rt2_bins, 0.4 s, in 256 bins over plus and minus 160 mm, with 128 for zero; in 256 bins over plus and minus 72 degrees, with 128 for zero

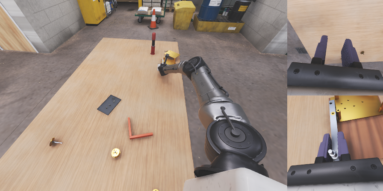R 405 -913 43, 28 -85 -44, -95 -31 0, 14. L 449 250 321, 0 0 -100, 3 -100 0, 32. Base. Head -65 50. Camera 193 -69 647, 28 -58 -77, -90 -43 0

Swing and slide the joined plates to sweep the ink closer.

0 128 127 128 128 128 128 255 128 128 128 128 128 128 168 128 128 128 128 128
